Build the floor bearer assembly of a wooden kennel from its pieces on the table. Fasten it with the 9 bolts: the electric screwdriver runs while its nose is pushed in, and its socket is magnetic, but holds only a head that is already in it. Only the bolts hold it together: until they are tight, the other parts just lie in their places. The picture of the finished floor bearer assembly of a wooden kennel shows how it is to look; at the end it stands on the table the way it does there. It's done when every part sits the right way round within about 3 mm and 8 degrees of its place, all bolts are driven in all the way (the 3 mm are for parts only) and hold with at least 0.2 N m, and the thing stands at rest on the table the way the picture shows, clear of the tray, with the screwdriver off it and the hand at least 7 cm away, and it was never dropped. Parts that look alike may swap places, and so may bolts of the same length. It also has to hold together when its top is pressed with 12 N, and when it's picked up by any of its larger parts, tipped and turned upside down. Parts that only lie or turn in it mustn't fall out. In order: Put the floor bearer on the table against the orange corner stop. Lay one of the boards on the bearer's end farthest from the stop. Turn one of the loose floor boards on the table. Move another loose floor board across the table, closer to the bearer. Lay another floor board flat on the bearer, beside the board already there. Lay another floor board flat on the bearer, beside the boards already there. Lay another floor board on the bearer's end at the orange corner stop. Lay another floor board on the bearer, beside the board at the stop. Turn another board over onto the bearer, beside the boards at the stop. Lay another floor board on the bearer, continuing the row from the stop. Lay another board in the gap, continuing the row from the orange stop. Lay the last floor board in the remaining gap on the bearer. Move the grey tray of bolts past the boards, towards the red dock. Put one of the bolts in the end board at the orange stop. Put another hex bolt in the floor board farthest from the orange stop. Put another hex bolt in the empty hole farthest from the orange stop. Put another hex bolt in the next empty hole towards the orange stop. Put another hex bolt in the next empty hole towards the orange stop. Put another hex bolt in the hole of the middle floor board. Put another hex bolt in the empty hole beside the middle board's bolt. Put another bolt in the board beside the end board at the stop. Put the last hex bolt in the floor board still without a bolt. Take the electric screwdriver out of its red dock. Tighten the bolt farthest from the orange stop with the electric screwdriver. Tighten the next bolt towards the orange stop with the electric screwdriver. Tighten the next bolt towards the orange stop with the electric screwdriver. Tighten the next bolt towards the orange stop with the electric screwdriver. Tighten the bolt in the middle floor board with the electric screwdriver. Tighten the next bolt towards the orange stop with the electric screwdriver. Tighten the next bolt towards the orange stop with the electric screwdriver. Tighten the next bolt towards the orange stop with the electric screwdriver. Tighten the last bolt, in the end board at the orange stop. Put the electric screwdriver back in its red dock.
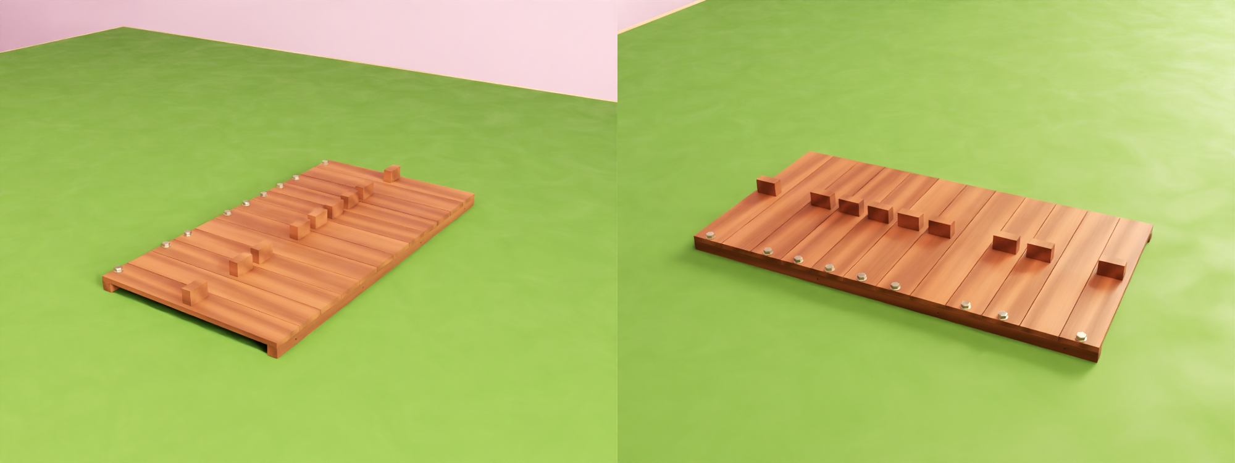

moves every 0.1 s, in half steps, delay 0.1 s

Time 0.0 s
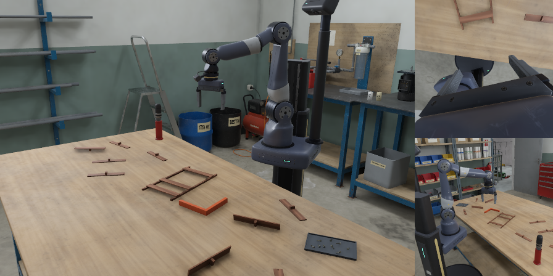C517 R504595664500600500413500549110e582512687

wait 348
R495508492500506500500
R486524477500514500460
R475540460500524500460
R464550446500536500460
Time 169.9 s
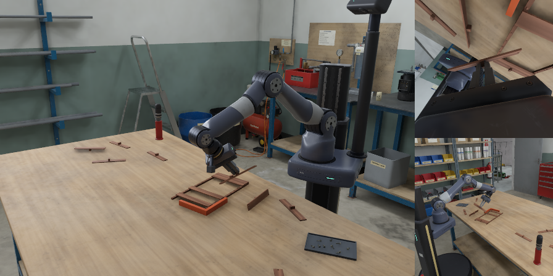C517 R527639586557572541418549529007e557556599

R468504600552524529500
R470520592548522529500
R475540578544520527500
R481556553536516524500
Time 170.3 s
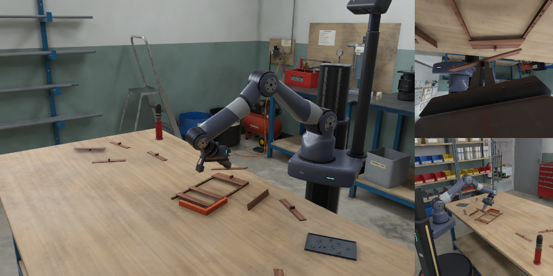C517 R521644605551565556419515556007e553558603

R490560527527512518500
R495552512515506511500
R498536506
R500516502
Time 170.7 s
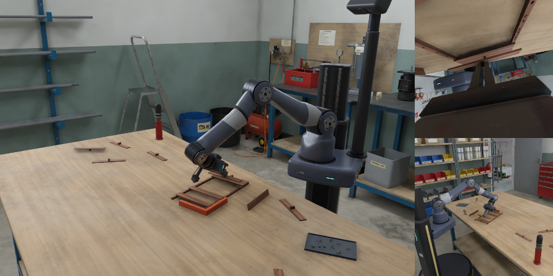C517 R519655609549562562421501562007e549566602

hold
R502500500
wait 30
R500500502
R500504502
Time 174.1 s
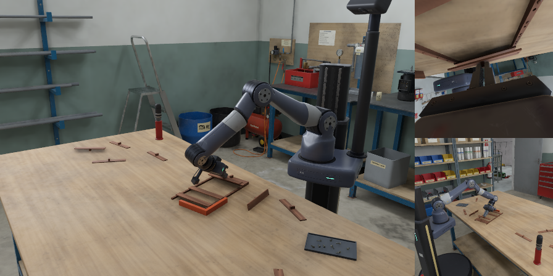C517 R519656609549562562421501562007e549566602

R500506500500500502500
R500508500
R500508502
R502508502
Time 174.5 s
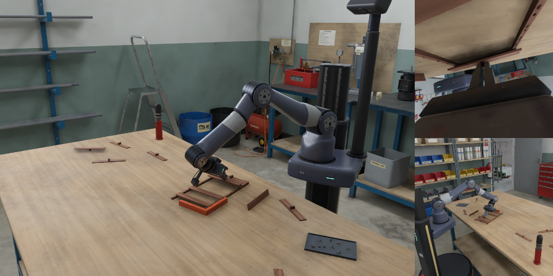C517 R519658609548562562421500562007e549568602

R502506500498498502500
hold
R500500502
hold
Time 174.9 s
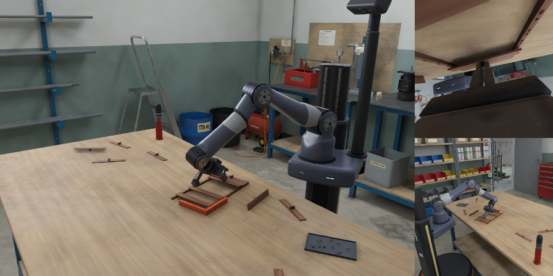C517 R519659609547563562421500561007e549568602

R502500502
hold
R502500502
hold
R502502502
R502502502
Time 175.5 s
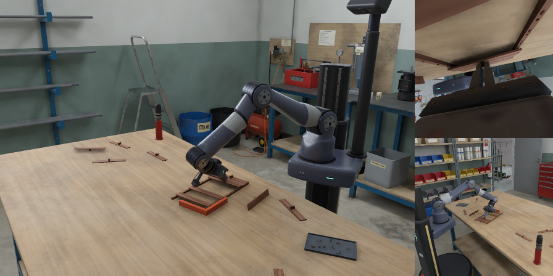C517 R519659609547563562421500561007e549568602

hold
R502500502
R502502502
hold
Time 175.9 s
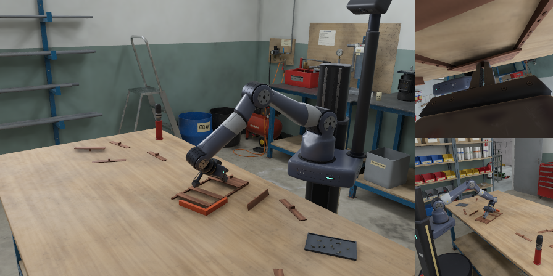C517 R519660609547563562421500561007e549568602

R500502500
hold
hold
R502502500
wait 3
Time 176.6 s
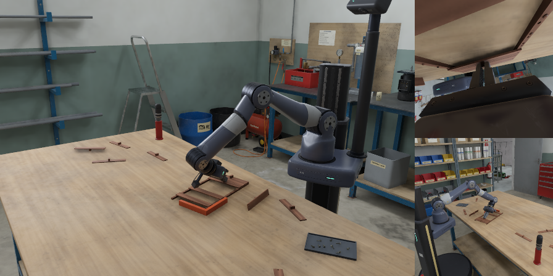C517 R519660609547563562421500561007e548568602

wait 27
R500502500500500500507
hold
hold
hold
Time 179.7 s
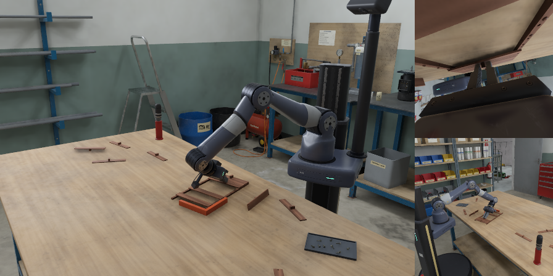C517 R519660609547562562421500561014e548569601

R502498502
R502496502
R502492502
R502486500
R502480500
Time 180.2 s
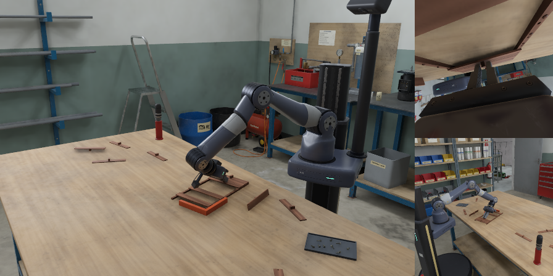C517 R519659609548562562421500561014e549568602

R502478502
R500476502
R500480502
R502484502
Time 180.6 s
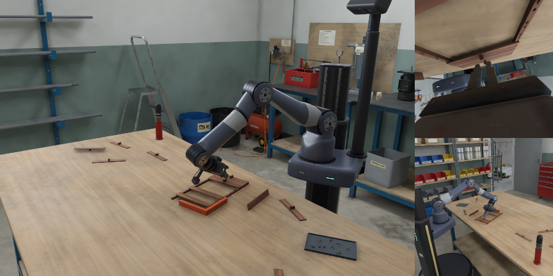C517 R519655609547563562421500561014e550565602

hold
R502496502
hold
hold
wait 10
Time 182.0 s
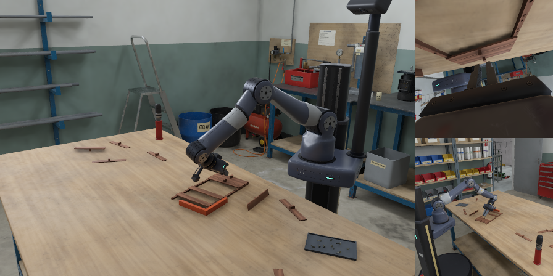C517 R519653609547562562421500561014e550564602

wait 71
R504492498496500498500
R509480489491498493500
R517478481479492483507
R524484470464486472500
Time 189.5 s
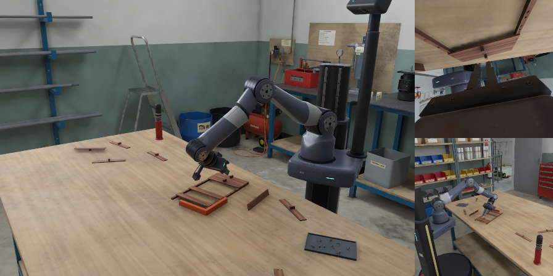C517 R521650607550564558419510558018e551561603

R528492468452482467500
R528496466446480465500
R528498466442478466500
R528498464440478468500
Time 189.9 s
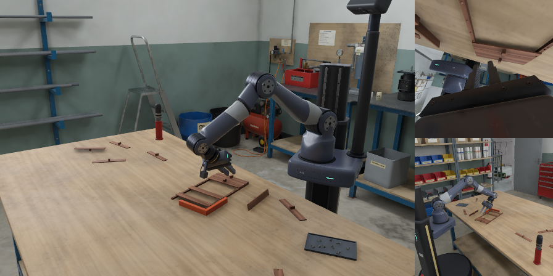C517 R527650599560570540420550533021e552558605

R528498464438480472500
R528498466436480476500
R528498466435480480500
R526498462433480484500
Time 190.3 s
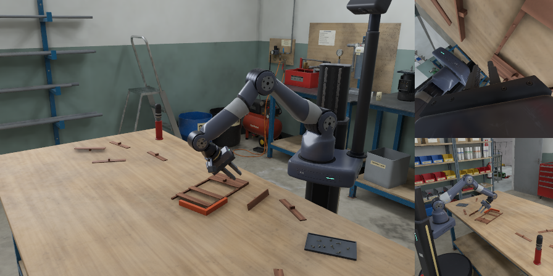C517 R533649591569571516430570491021e553555608

R526498462433482488500
R526500464433484492500
R528502464430484499500
R528502464432484502500
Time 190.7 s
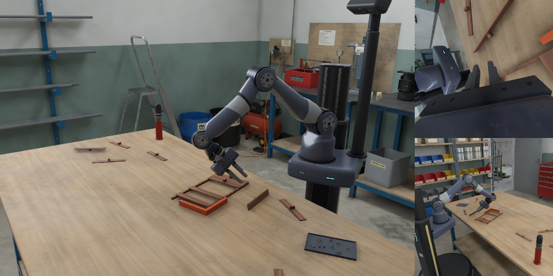C517 R538650583572568488438558447021e553552612

R528500462432486508500
R527502458431488513500
R525504458437490516500
R525508458445494518500
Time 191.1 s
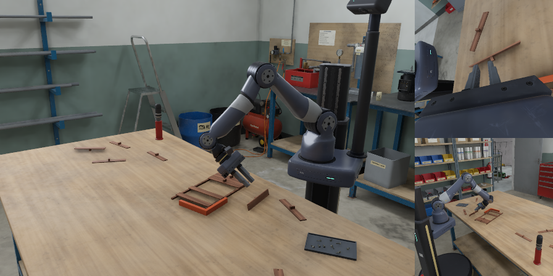C517 R544651574569562462441518421021e554550614

R520516471461496515500
R511526487
R504524498496500502500
R502512500
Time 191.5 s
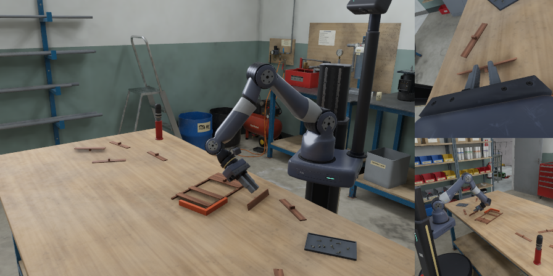C517 R546655570566559453442500419021e553551614

R502502502
hold
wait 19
R500500500
R502508500
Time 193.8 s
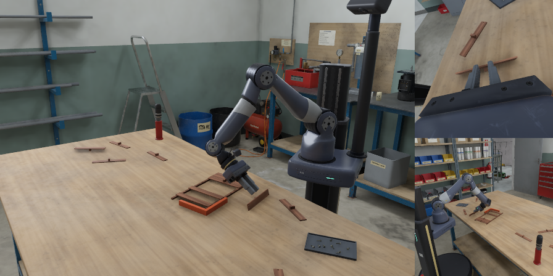C517 R546656570566559453442500419021e553552614

R504518500
R504520502
R502518502
R502514500
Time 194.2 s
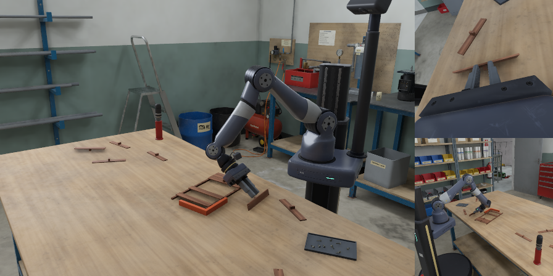C517 R547660570566559453442500419021e551554613

R502512500
R502510500
R500508500
R500504502
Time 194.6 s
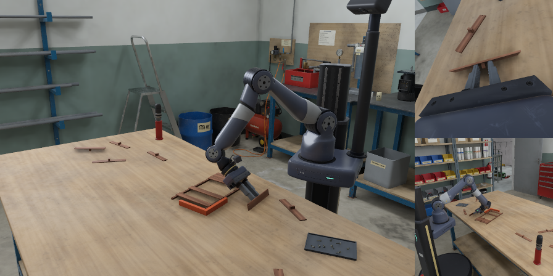C517 R547663569566559453442500419021e550556612

R502504502
R502502502
hold
R500500502500500500494
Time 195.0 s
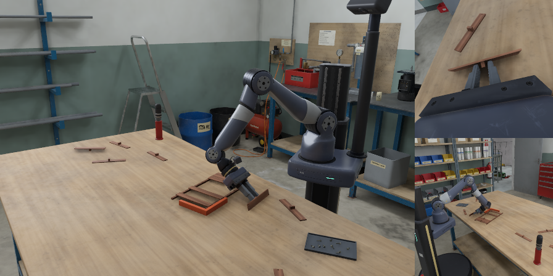C517 R547663570566559453442500419021e550556612

hold
R502498500500500500494
R502498500498500500495
R502500500498500500496
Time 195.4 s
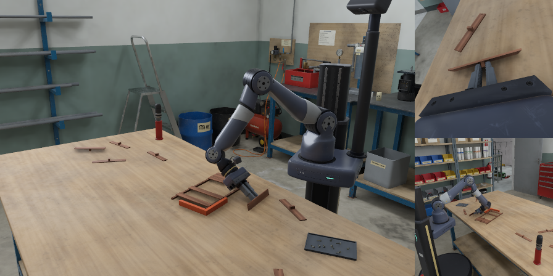C517 R547663570566558452442500419010e550557612

R500500502500500500500
R500498502500500500497
hold
R502500500
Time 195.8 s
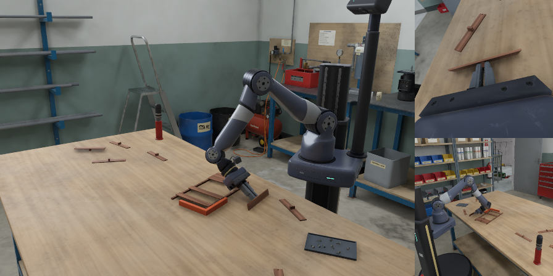C517 R547663570566558452442500419007e550557613

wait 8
R500492500502500500500
R500472500
R498452502510506503500
R496444504532516506500
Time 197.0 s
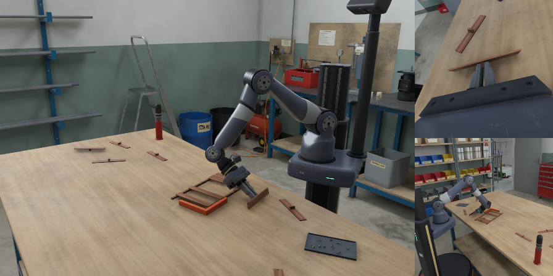C517 R547659570566559453441501419007e553552613

R491444511549526507500
R479448519557532508500
R470454530559534508500
R464468536559532508500
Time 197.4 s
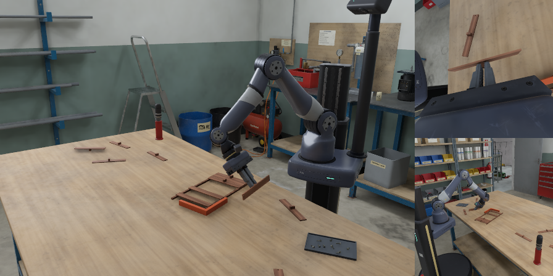C517 R543648573553578467425524438007e565538614

R461478541561532508500
R457482543561532510500
R459488545561532510500
R461494543561534508500
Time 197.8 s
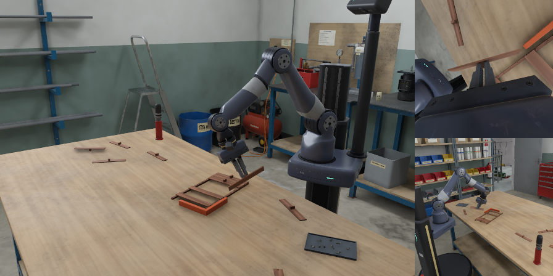C517 R534643582542590494412539473007e568536613

R463498543559534508500
R461500545561532508500
R461502547561532508500
R461506549559532508500
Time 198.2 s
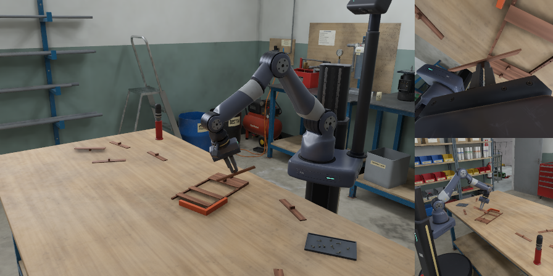C517 R525642592539588525408537515007e563543608

R461510549559532508500
R461518547561532510500
R467530540557530508500
R482540525549526507500
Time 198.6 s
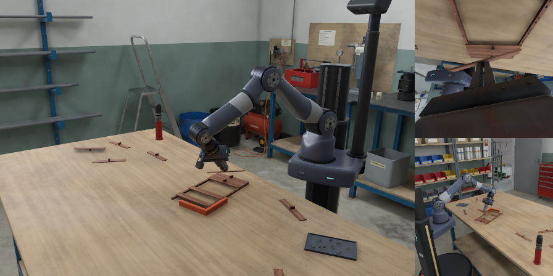C517 R517645602544573552414516549007e553559603

R493544514536520506500
R500540506520510503500
R502528504
R502514502
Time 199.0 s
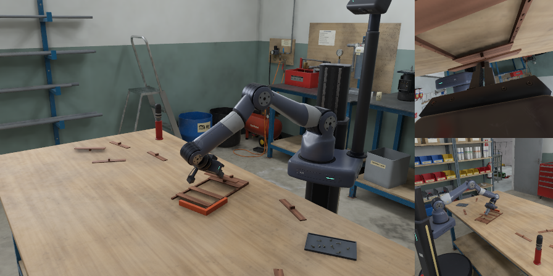C517 R515654604549561562421501561007e548571600

hold
hold
hold
hold
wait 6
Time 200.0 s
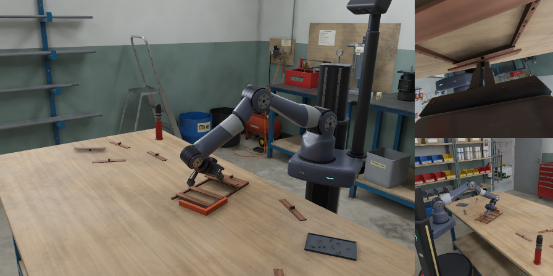C517 R515655604549562562421501561007e548571600

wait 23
R502502500500500502500
R502506500
R502508500
R502508500498500502500
R502508500
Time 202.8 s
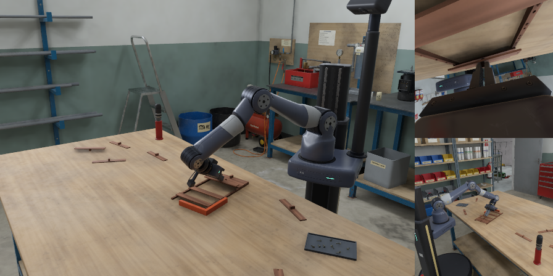C517 R515657604548562562421500561007e548572600

R502506500
R500506500
R500504500
hold
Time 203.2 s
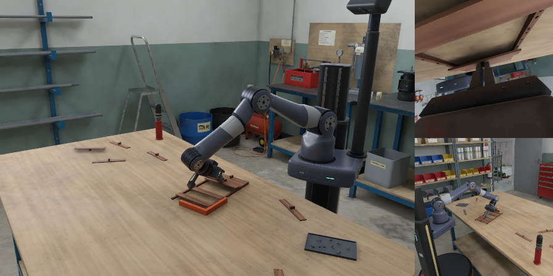C517 R515659604548563562421500561007e548573599

R502500502
R502502502
R500502500
hold
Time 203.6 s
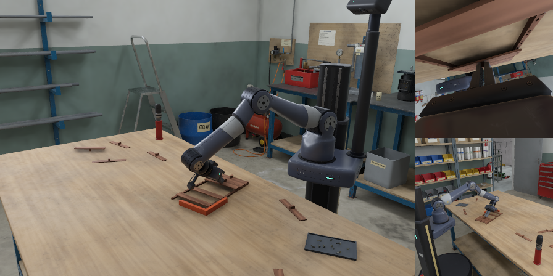C517 R515659604548563562421500561007e547573599

R502500502
hold
R502500502
hold
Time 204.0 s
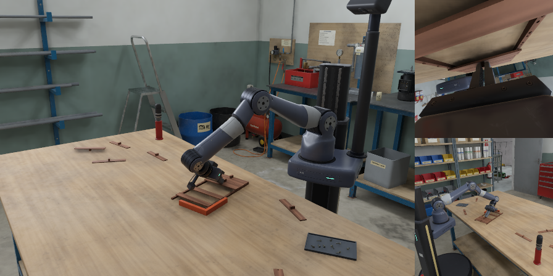C517 R515660604548563562421500561007e547573599

R502502500
R502502500
R502502500
hold
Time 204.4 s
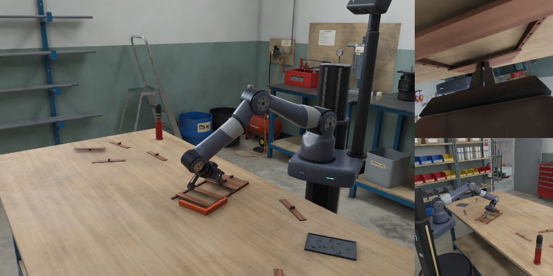C517 R515660604548563562421500561007e547574599

R502502500
hold
R502504500
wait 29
R502504500498500502507
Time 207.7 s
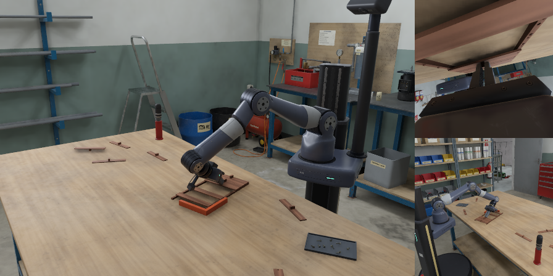C517 R515660604548562562421500561007e547574599

hold
hold
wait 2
R502498502
R502494500
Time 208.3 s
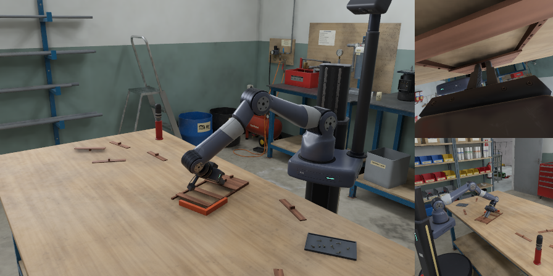C517 R515661604547563562421500561014e547574599

R502486500
R500480502
R500478502
R502476502
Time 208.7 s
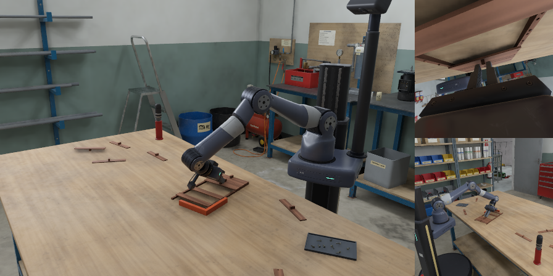C517 R515658604547563562421500561014e548571600

R502478502
R502480502
hold
R502496500
